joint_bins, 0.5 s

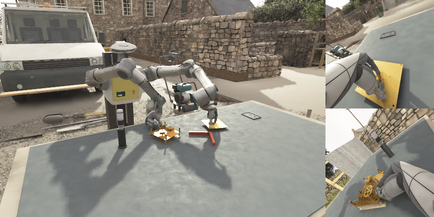R joints 115 5 -117 96 -126 97 51, 632 44 43, 94 26 -24, 24 -97 -9, 0, tips 17 42 133, 18 54 135, 7 49 68, -11 47 60. L joints 97 47 -112 53 -89 94 -37, 732 382 23, 18 9 -98, 48 -88 1, 15, tips 16 -29 122, 18 -72 124, 7 -48 72, -11 -45 64. Torso joints 505. Base. Camera 1633 -456 549, -84 43 -33, 46 89 -1

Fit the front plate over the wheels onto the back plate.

128 128 128 128 128 128 128 0 128 128 128 128 128 128 128 128 128 128 128 128 128 128 128 128 128 128 128 1 128 127 128 128 129 128 128 128 128 128 128 128 128 128 128 128
